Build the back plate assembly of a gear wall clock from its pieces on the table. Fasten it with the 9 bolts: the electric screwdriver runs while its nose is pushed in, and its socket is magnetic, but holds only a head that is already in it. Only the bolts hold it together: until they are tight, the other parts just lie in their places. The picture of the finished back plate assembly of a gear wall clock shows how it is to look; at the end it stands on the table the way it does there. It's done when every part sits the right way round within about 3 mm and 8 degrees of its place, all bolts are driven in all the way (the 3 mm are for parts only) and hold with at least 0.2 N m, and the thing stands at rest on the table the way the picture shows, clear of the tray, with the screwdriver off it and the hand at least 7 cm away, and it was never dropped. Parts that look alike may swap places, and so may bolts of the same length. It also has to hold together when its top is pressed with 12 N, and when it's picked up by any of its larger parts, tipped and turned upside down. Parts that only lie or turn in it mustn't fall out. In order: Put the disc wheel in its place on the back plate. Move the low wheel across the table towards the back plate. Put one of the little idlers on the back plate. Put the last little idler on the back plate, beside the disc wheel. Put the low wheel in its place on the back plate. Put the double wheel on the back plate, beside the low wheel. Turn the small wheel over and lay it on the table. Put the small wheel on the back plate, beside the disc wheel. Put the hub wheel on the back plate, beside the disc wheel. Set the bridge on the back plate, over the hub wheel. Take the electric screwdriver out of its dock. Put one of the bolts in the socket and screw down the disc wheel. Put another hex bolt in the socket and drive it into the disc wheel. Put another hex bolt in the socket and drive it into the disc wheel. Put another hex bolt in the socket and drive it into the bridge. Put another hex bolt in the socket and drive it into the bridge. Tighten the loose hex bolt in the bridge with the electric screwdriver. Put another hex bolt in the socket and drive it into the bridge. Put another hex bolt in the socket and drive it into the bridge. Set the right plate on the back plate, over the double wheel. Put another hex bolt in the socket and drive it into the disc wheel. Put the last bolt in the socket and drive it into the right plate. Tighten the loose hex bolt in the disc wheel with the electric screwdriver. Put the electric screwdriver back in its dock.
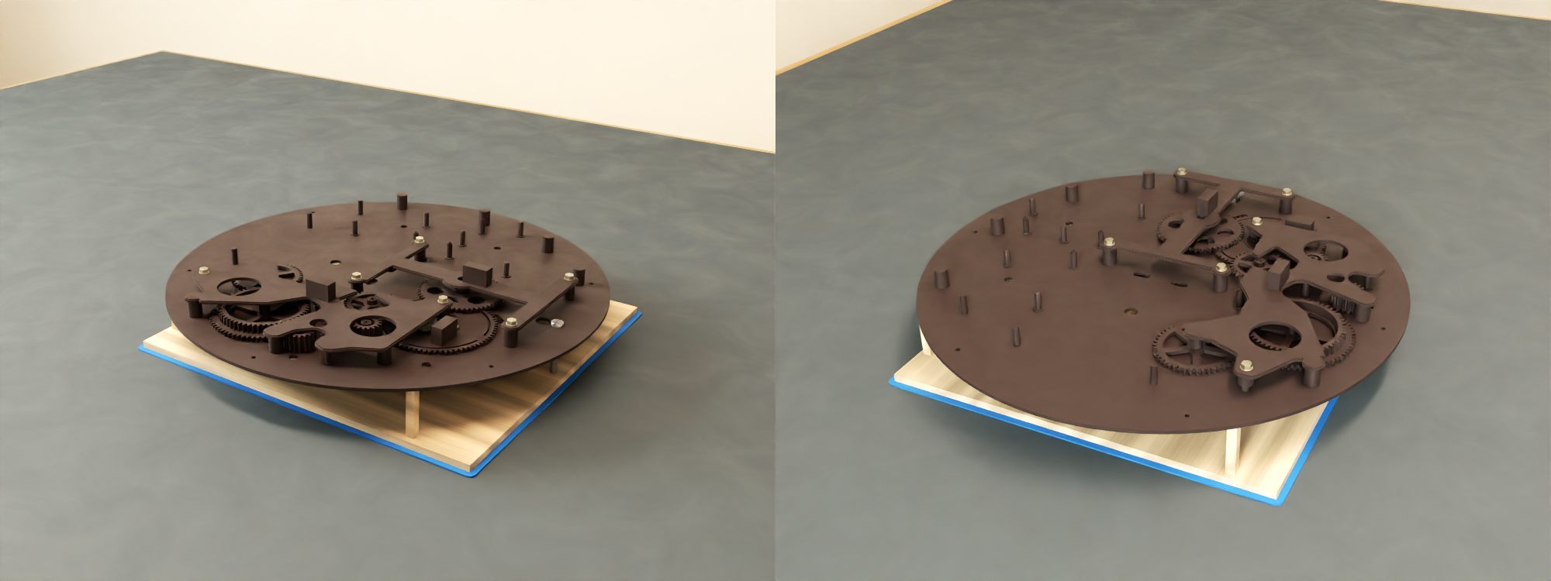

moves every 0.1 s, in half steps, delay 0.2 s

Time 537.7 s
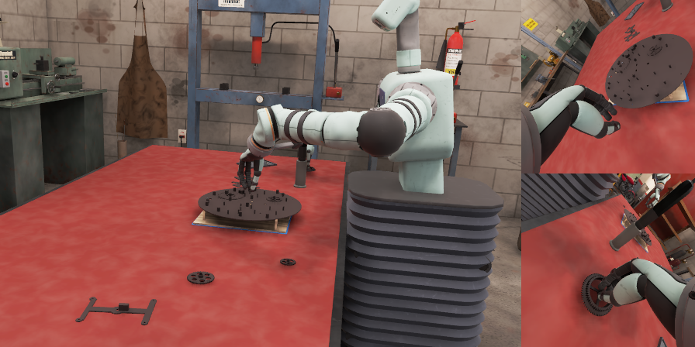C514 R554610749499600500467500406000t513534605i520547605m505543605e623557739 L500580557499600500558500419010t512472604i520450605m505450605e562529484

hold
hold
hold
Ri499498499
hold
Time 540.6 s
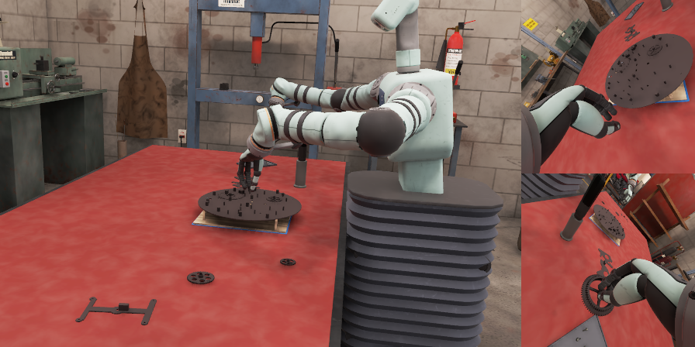C514 R518580757499600500464500407000t513534605i520547606m505543604e584540739 L500580557499600500558500419010t512472604i520450605m505450605e562529484

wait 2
B500501500
B500507500
B500517499
B501527499
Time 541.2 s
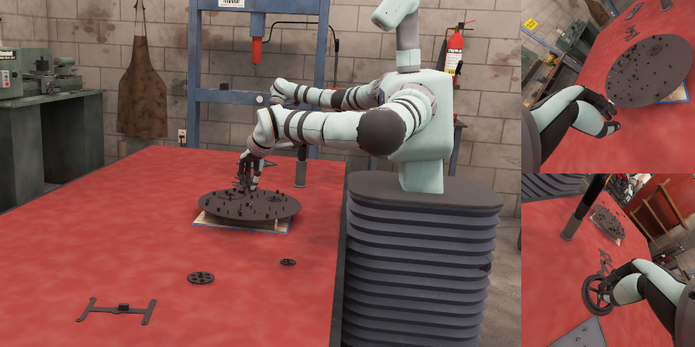C514 R518580757499600500464500407000t513534605i520547606m505543604e584540738 L500580557499600500558500419010t512472604i520450605m505450605e562529483

B501537499
B501545499
B501552499
B502558499
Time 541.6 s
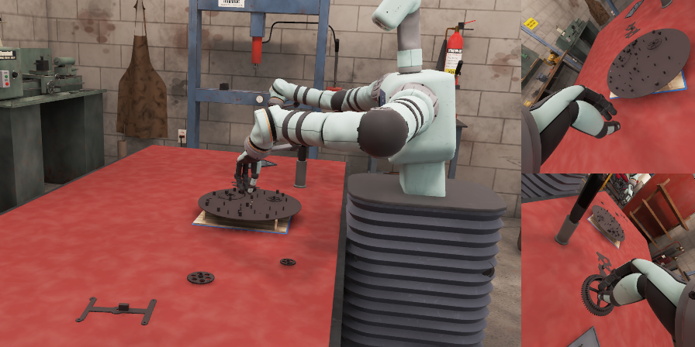C514 R516580744499600500464500407000t513534605i520547606m505543604e582540723 L498580544499600500558500419010t512472604i520450605m505450605e559529467

B502562498
B502565498
B502567499
B501567499
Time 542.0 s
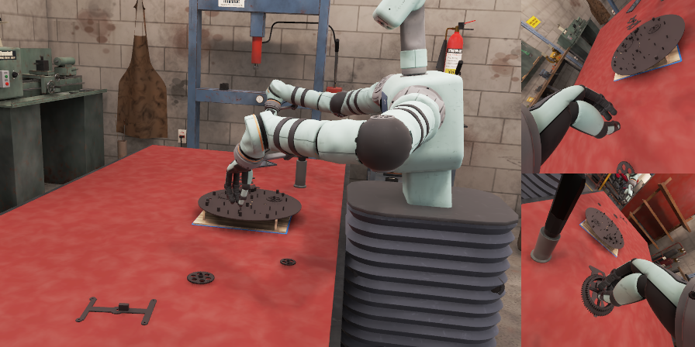C514 R513580718499600500464500407000t513534605i520547606m505543604e577540696 L493580519499600500558500418010t512472604i520450605m505450605e554529441

B501565498
B502561498
B502557499
B501551499
